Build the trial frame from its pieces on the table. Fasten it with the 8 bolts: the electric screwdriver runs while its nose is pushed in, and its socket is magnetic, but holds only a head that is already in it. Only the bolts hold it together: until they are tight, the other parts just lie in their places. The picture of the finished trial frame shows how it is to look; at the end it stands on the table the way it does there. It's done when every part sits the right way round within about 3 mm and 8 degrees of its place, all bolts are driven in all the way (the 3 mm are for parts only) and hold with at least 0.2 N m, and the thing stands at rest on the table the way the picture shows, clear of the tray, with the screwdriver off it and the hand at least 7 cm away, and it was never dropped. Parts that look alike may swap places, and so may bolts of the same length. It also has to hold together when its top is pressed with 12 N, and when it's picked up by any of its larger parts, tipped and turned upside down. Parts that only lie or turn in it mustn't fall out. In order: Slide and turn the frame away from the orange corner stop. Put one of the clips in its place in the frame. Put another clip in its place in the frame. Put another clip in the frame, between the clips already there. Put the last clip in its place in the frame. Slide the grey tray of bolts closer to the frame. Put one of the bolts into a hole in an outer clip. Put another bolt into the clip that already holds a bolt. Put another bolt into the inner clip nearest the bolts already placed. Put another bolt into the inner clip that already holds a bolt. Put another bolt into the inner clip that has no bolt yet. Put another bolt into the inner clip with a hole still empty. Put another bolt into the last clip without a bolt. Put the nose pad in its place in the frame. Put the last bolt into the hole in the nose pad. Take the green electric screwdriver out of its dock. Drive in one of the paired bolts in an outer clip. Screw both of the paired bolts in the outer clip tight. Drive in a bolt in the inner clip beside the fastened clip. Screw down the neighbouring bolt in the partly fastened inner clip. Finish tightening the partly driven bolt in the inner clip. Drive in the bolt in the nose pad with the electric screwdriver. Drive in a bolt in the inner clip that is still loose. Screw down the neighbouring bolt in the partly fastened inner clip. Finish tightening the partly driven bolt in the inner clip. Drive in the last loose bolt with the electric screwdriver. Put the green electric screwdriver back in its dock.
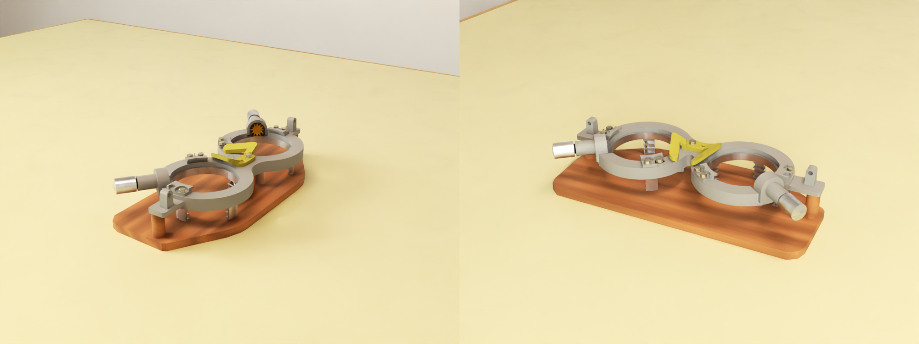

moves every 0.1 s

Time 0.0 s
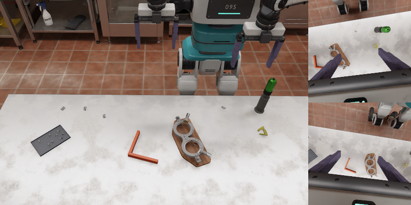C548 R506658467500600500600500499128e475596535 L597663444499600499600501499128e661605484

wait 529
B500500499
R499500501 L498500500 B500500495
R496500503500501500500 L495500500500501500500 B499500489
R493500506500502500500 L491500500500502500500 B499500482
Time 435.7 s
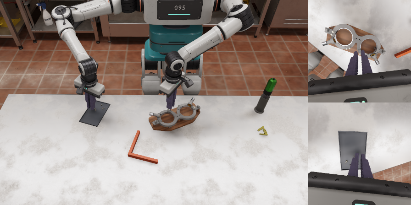C548 R427741458488599503413488548008e401655519 L524728448499600501442501419012e587630475

R503501499492533494500
R503501499493533494500 L500500500500500500497
R503500499493533493500
R504500499493534492500
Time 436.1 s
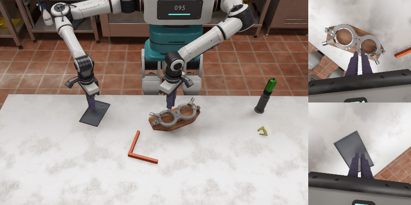C548 R429741457498600495447503585008e399655525 L524728448499600501442501419011e587630475

R504501499495534492500
R504501499496533491500
R504500499496533490500
R504500499497533490500
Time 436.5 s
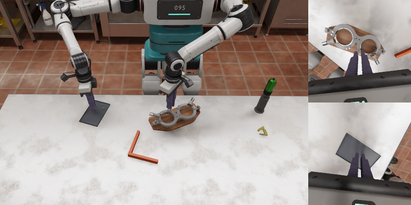C548 R431741457507599488497513599008e397654531 L524728448499600501442501419011e587630475

R504500499498532489500 L500500500500500500503
R504500498499532488500
R504501499500533487500
R503501499500531488500
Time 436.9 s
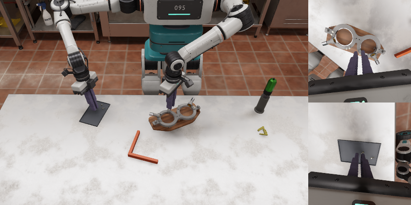C548 R433741457517597480547510588008e396653536 L524728448499600501442501419014e587630475

R503501499501527489500
R503500499501522490500 L500500500500500500497
R502500500501516493500
R501500500501510496500
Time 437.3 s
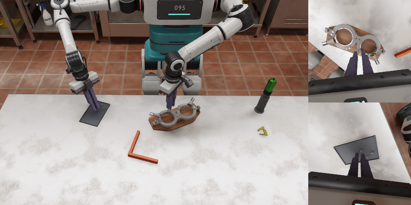C548 R434742456523594476572501570008e396653540 L524728448499600501442501419014e587630475

R501499500500504498500
hold
R500500500
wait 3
L500500500500500500503
hold
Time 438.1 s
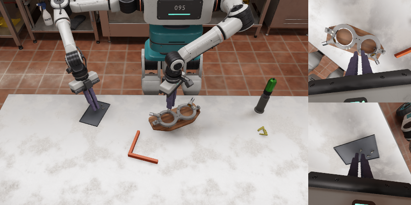C548 R434741456523594475573500568008e396652540 L524728448499600501442501419011e587630475

hold
hold
L500500500500500500497
hold
hold
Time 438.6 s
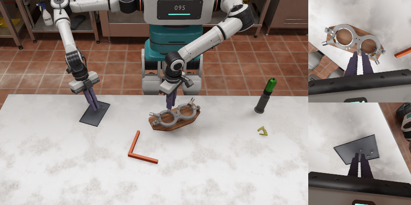C548 R434741456523594475573500569008e396652540 L524728448499600501442501419014e587630475

L500500500500500500507
hold
hold
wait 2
L500500500500500500503
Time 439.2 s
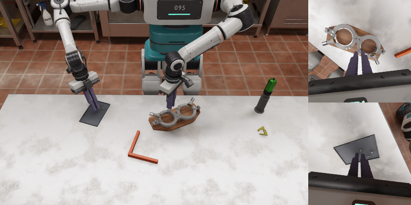C548 R434741456523594475573500569008e396652540 L524728448499600501442501419014e587630475

L500500500500500500503
R500501500 L500500500500500500497
R500502500501499500500
R500503500
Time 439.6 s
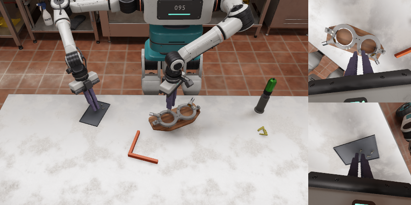C548 R434742456523594476572500569008e396653540 L524728448499600501442501419014e587630475

R500505500500499500500
R500506500
R500506501500499500500
R500506501
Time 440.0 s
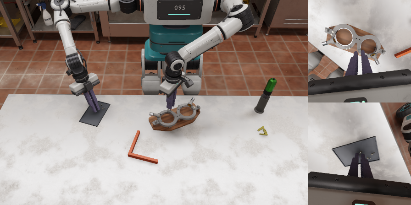C548 R434744456524594476571500570008e396653539 L524728448499600501442501419011e587630475

R500504500
R500503500 L500500500500500500503
hold
hold
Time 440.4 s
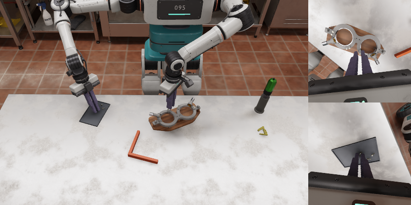C548 R434745456524594476571500570008e396653539 L524728448499600501442501419014e587630475

R500501501500500500492
L500500500500500500497
hold
R500501500
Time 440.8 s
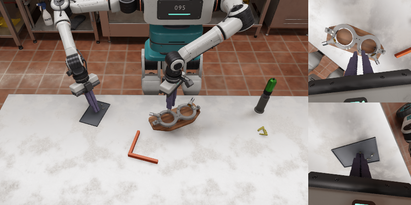C548 R434745457524594476571500570002e396653539 L524728448499600501442501419014e587630475

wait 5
L500500500500500500503
hold
hold
hold
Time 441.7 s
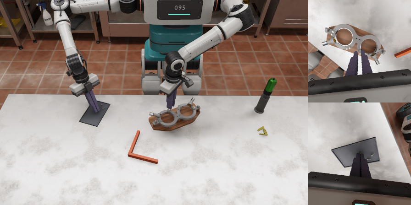C548 R434745457524594476571500570002e396653539 L524728448499600501442501419011e587630475

L499500499500500500503
L499500499500500500497
hold
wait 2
L500500500500500500503
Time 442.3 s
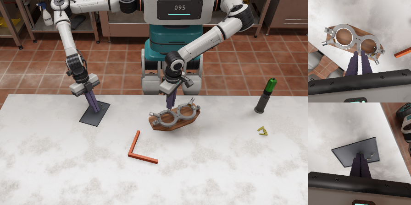C548 R434745457524594476571500570002e396653539 L523728448499600501442500419011e587630475

R500499500 L501499497500498500500
R501497500 L503498492500495500500
R503492498499496500500 L505496485500489500500
R507488496498491500500 L507495478500484500500
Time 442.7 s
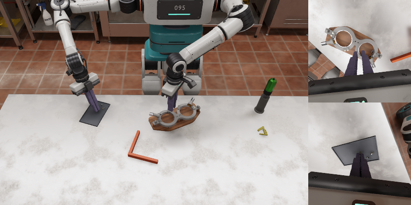C548 R435743456525594476568501573002e396653539 L525726443499600501452500412014e587630475

R512486494497484500500 L508493470500479500500
R517487493495478501500 L508491465500475500500
R522489492493472501500 L508491465499476500500
R525492491491468501500 L508493469499479499500
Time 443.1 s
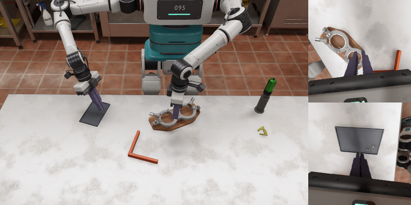C548 R443738453532592478537509592002e396654536 L529723428499600501485500401014e585633474

R526493489490467500500 L506494477500484499500
R526493489489467500500 L503495485500489500500
R526493489488467500500 L502498492499494500500
R527493488487467500500
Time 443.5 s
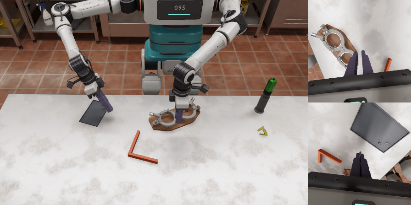C548 R454735448542589482488525596002e398656529 L530721423499600500500500400014e582636474

R527494488486468499500 L500500499
R527494489485468499500
R527495490485469499500e507504482
R527495490484469498500
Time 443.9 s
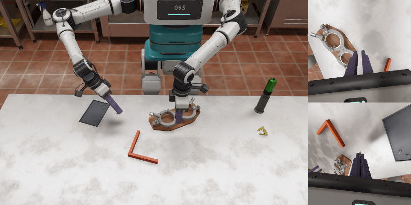C548 R466732443551585485447545572002e401659521 L530721422499600500500500400014e582635474

R526494490483469498500
R525495490482470498500
R525496490481471498500
R526496490480471497500
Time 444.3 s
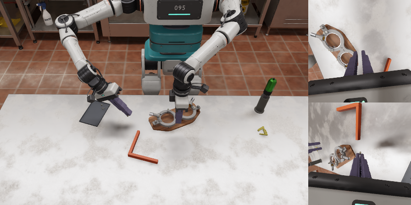C548 R478730438560579488425561527002e405662514 L530721422499600500500500400014e582635474

R527496490479471497500
R527495490479472497500
R527495490478473496500
R527496490478473496500
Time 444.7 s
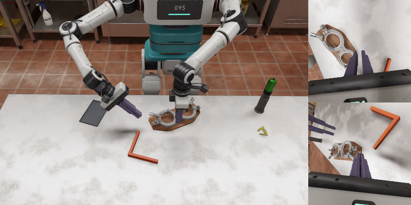C548 R490728434569572491429565473002e410667507 L530721422499600500500500400014e582635474

R526497490477474496500
R526496489476475495500
R526496489475475495500
R526497489475476495500
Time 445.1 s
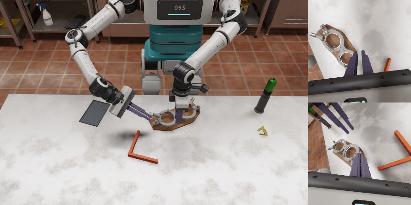C548 R502726429576564494452550428002e417673501 L530721422499600500500500400014e582635474

R526497490474477495500
R526498490473478495500
R526500490474479495500
R525502490476481495500
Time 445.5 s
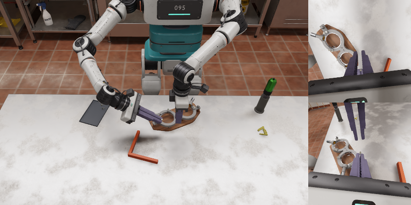C548 R513726425583556497484519403002e425680495 L530721422499600500500500400014e582635474

R524503492480485496500
R523505495485490497500
R521506497491494498500e513504493
R519505498
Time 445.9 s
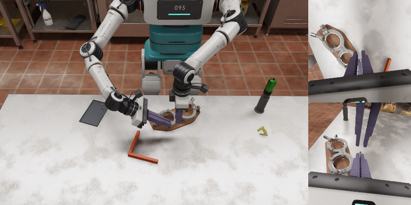C548 R523728422585552499498500400002e433684491 L530721422499600500500500400014e582635474

R516503499
R512501500
R506500500499500500500
hold
